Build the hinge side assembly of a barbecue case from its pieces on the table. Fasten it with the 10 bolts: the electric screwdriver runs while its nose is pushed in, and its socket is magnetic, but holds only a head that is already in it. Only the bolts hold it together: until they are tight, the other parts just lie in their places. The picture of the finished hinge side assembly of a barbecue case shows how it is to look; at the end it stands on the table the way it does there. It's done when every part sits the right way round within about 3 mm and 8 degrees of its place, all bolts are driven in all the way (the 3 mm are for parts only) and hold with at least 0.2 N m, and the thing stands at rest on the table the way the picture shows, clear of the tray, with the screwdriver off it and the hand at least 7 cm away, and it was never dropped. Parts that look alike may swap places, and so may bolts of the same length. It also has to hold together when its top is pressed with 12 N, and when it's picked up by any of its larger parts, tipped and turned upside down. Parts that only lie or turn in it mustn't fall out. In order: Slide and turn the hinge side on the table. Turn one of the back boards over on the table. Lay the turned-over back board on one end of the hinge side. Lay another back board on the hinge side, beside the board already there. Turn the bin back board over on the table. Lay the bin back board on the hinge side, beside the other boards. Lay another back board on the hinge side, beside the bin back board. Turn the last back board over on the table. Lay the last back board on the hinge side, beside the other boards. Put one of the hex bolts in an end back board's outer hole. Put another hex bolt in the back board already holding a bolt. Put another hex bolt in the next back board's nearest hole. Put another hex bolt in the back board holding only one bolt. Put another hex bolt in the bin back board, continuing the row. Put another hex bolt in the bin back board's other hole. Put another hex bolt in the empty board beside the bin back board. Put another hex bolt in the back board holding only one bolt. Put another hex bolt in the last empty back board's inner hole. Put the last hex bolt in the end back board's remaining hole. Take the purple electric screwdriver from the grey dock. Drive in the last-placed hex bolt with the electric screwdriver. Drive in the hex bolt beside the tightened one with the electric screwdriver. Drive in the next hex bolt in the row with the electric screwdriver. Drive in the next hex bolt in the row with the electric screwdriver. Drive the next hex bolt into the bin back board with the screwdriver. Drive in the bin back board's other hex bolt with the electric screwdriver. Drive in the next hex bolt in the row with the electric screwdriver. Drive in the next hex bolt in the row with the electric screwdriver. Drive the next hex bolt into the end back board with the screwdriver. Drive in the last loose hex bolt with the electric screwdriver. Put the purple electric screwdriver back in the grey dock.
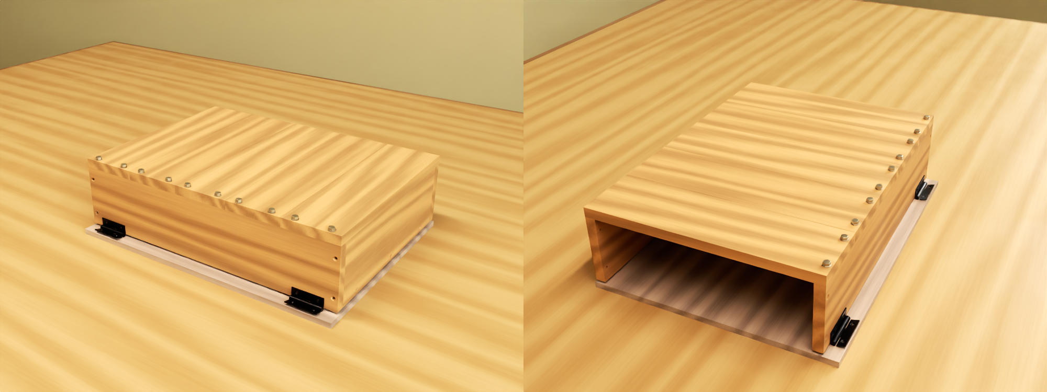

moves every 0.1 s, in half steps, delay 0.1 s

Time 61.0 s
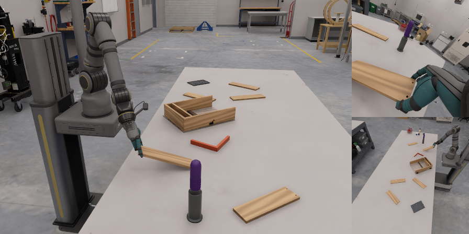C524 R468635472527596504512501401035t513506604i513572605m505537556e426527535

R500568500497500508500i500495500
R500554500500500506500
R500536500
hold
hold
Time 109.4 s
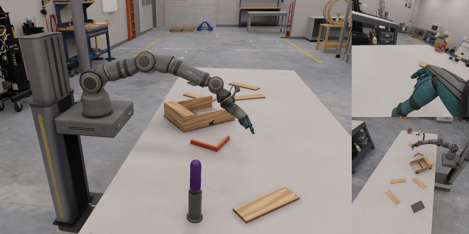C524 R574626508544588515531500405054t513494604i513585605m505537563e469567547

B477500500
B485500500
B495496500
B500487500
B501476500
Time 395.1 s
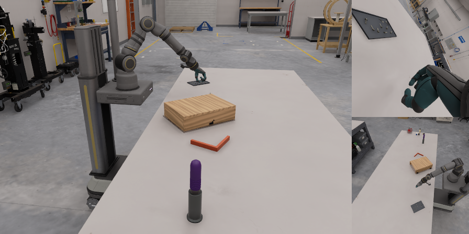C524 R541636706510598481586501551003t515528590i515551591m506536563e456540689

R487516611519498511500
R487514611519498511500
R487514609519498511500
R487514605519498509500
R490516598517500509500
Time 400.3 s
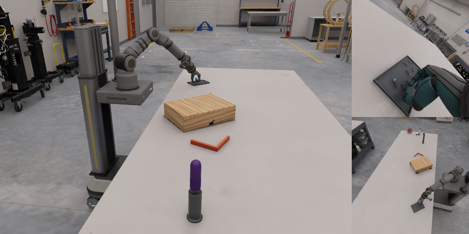C524 R535651755495600507585501553000t515531590i515549591m505536561e460557707

hold
R500500498
R500500498
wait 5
R500500498
R500502498
hold
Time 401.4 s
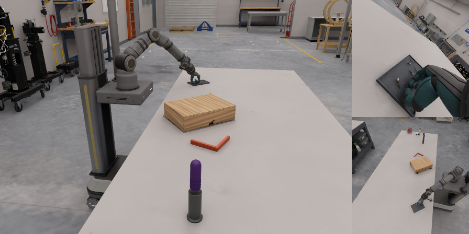C524 R534653756495600507585500552001t515530591i515549592m506536562e461559707

Rt500501500i500499500
R500502500t500502499i500498499
Rt500504498i500496498m500500498
Rm500500497
Rt500499501i500501501m500500499
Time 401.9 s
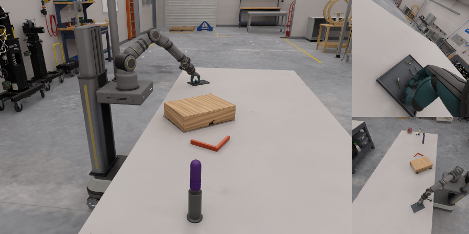C524 R534654756495600507585500552000t515531590i515548591m506536562e461559707

Rm500500502
Rt500499501i500501502
R500502498t500504500i500496501
hold
Rt500504500i501495500
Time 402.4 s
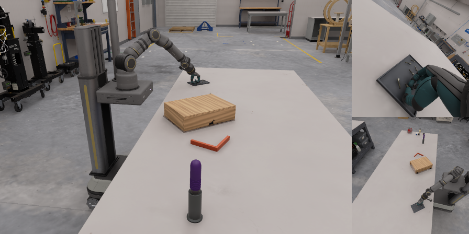C524 R534654756495600507585500552000t515532590i516547592m506536562e461559707

R498500496t500500499i500499499
Rt500502499i500497498m500500498
Rt500503498m500500497
Ri501497498
Rm500500497
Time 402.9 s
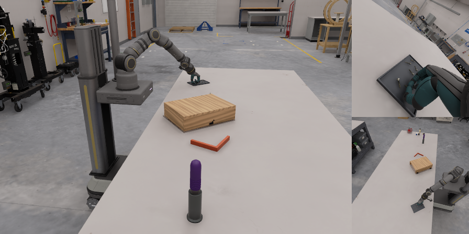C524 R534654756495600507585500552000t515534590i516544592m506536561e461559707

Rm500500497
hold
Rm500500497
hold
Rm500500498
Rm500501498
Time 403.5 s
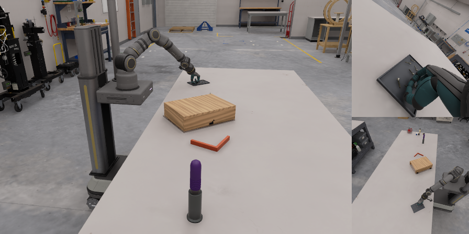C524 R534654756495600507585500552000t515534590i516545591m506537556e461559707

hold
Re530492464
hold
R502496500i500497499
R502494500t501503499
R500488500
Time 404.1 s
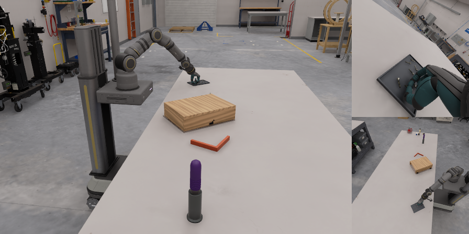C524 R534654756495600507585500552000t515534590i516545591m506538554e465557703

R500480498
R500476498
R500472498
R500478498
R500486498
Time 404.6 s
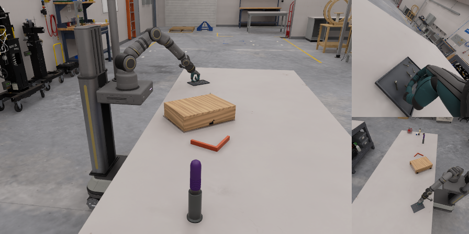C524 R534650756495600507585500552000t515534590i516545592m506538554e463555703

hold
hold
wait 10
R501496480498500500500
R503490454496500498500t500502499i500498499m500500501
R507484424494500496500
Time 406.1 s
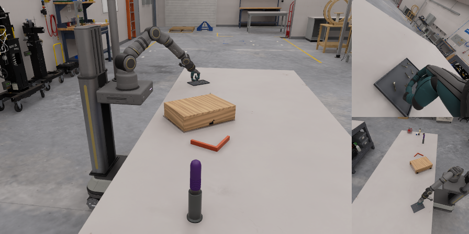C524 R534648755495600507585501552000t515534590i516545592m506538554e462554702

R508480402492502495500m500499502
R509480390490502495500
R507478384490502495500m500500502
R510478380490500495500i500499499
R510478378488500495500
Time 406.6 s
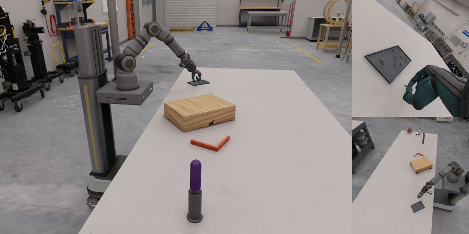C524 R536644734499600501586500551000t515534590i516545592m506537556e463546690

R510478378488502495500
R508478380488502493500
R508478380490502493500
R508478382490500495500m500500501
R508478382490502495500
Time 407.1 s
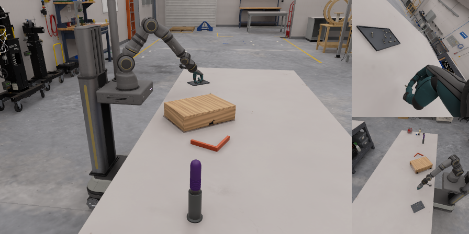C524 R537639707504600493586500551000t515534590i516545592m506537557e461539674

R508480380488502495500
R508480380488502493500
R508480380488502495500
R508480382490502495500
R508480382490502495500
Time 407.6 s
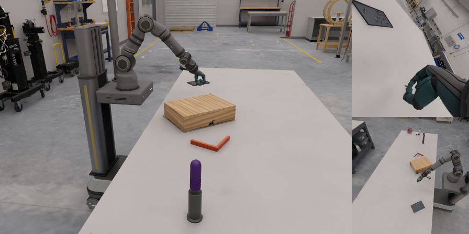C524 R539635680508598484587501550000t515534590i516545592m506537558e457535661

R508480382490502493500
R508480380488502493500e483498457
R508480380488500493500
R508480382490500495500
R507480388490502495500
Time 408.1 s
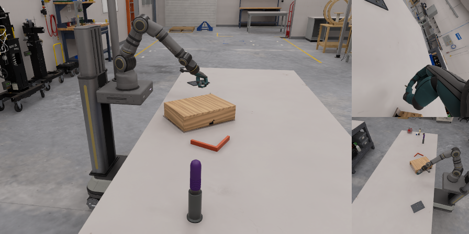C524 R541630653513596476587501549000t515534590i516545591m506537558e452535650

R507484396490502495500
R506488410492502495500
R505494422494502496500
R503506446496502496500
R502518468496500498500
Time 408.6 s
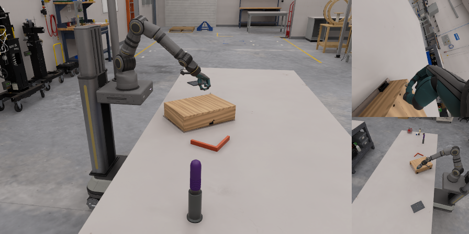C524 R542627630516594470588501548000t515534590i516545591m506537558e450537641

R501520488
R500512496t501501499
hold
hold
Ri500499500
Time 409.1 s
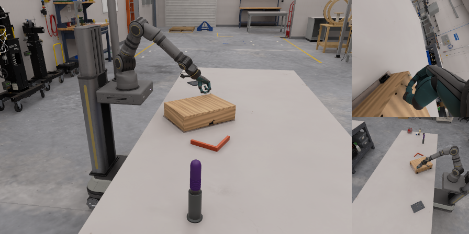C524 R542630626517593468588501548000t515534590i516545591m506537558e451539638

hold
hold
hold
hold
hold
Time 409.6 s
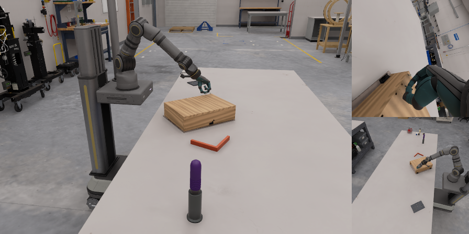C524 R542630626516593468588501548000t516534590i516545592m506537558e451539638

Rt500501499
hold
hold
hold
hold
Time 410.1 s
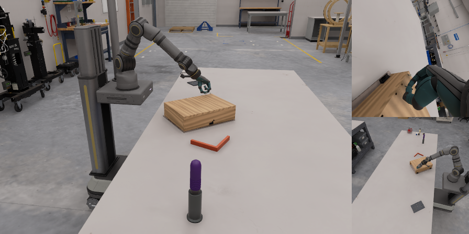C524 R542630626516593468588501548000t515534590i516545592m506537558e451539638

hold
hold
hold
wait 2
Ri500498499
hold
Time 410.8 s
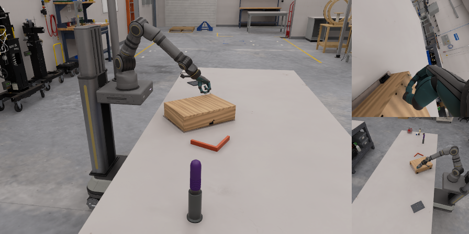C524 R542630626516593468588501548000t515534590i516545592m506537558e451539638

hold
hold
hold
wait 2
R502500500502500500500
R502504500508500505500t499501500i500499499
